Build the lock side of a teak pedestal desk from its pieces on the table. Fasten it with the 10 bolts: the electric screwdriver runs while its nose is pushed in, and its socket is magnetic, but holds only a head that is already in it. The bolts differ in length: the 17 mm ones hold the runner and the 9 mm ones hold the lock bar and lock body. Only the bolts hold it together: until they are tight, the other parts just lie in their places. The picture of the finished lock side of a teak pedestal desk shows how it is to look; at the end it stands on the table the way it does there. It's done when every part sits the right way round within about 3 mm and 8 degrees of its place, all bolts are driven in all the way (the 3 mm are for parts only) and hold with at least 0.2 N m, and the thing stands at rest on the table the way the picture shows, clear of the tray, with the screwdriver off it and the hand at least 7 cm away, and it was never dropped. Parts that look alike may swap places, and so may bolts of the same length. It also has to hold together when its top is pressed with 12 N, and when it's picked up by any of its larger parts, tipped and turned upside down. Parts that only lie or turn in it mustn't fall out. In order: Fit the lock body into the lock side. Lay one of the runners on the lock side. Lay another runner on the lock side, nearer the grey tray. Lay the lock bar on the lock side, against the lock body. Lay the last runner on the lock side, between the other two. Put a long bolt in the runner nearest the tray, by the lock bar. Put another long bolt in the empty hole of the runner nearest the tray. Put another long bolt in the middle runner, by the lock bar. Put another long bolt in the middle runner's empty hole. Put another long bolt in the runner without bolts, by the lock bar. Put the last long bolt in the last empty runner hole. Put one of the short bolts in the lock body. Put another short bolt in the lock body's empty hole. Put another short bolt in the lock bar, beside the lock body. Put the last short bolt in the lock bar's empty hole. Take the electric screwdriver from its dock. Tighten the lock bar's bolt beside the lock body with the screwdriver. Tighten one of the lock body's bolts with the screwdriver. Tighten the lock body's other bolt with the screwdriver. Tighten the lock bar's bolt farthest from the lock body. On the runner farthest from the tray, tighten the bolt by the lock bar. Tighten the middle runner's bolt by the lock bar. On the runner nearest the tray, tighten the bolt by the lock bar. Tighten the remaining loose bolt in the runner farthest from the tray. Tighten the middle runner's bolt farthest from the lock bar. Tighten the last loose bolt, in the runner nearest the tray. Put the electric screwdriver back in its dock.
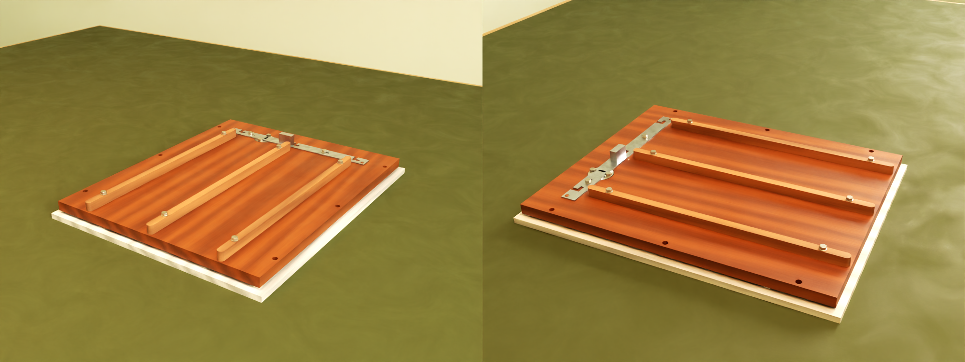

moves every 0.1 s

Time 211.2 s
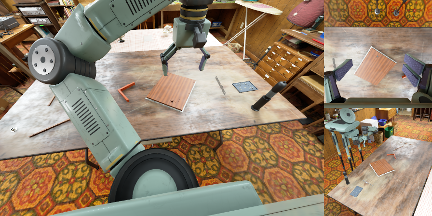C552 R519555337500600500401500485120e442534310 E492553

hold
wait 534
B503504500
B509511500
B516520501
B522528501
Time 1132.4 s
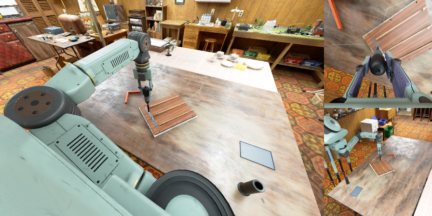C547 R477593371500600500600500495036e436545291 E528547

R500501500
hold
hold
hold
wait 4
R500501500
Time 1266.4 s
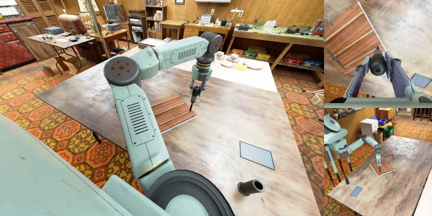C547 R546594373500600500600500496036e472542323 E528547

hold
hold
hold
R501505500
hold
R500504500
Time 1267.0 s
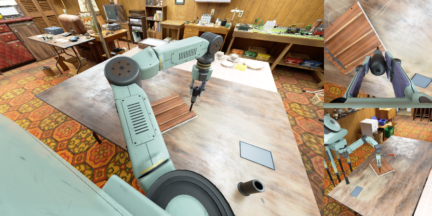C547 R547594373500600500600500495036e472542323 E528547

hold
hold
Re504480492
hold
hold
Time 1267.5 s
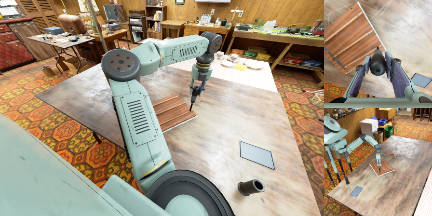C547 R546594373500600500600500495036e473537321 E528547

R501502500
R501494500e500507504
R501490500e500510505
hold
R500496500
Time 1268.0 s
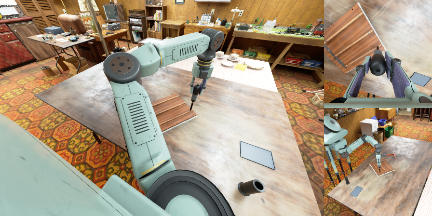C547 R547591373500600500600500495036e473539322 E528547

R500498500
hold
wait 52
R500497500
R500493500
R501489497e500501501
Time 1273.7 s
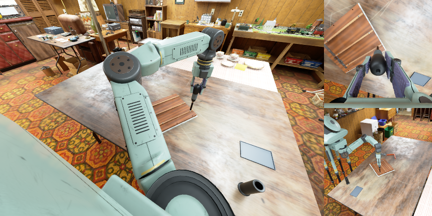C547 R547590373500600500600500495036e473539322 E528547

R503485492e499505503
R506484483
R511485472
R514487463e498492494
R516489458
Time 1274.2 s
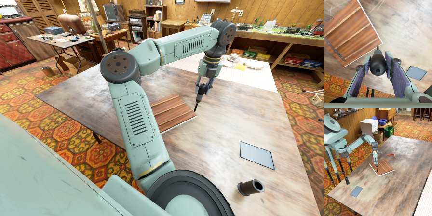C547 R551583362500600500600500495036e472538321 E528547

R516491456e500494497
R516490456e503503503
R517490457
R518491457
R518490456
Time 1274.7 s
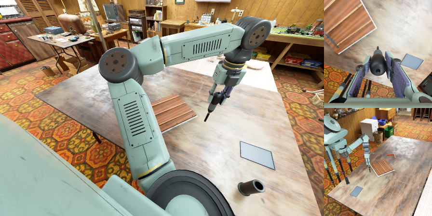C547 R560578339500600500600500495036e474535320 E528547

R518490455e514499506
R518490455e517504510
R517491456
R516490456e518492502
R516490455e524499507
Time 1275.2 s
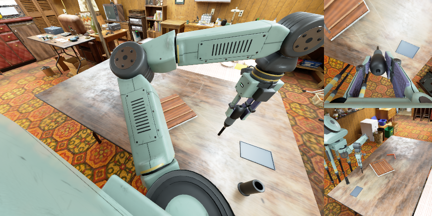C547 R569574316500600500600500495036e482533322 E528547

R516492456
R517493455e531499507
R517494455e534500507
R517496454e535497504
R517497454e539498503
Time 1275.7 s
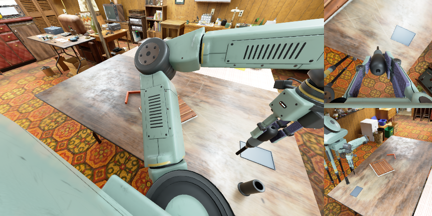C547 R578570292500600500600500495036e498531325 E528547

R516498454e541498502
R516500455e544501501
R516501458e544501499
R513501466e539506499
R509500477e528506498
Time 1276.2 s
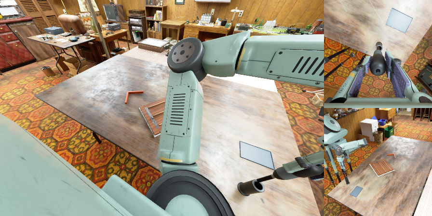C547 R587571270500600500600500495036e520532326 E528547

R505500487
hold
R500499499
hold
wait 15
R500500500
